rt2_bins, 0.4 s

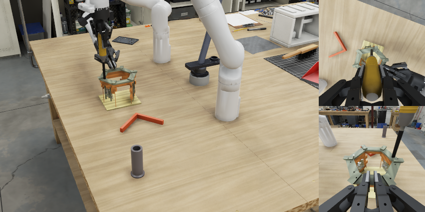R 430 -74 148, -3 92 -40, 100 3 0, 8. L 493 22 303, 2 -1 -100, 29 -96 2, 30. Camera 864 1395 827, -36 -78 -51, -91 42 0

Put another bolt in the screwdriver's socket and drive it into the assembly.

0 128 128 128 128 128 128 228 128 128 128 128 128 128 255
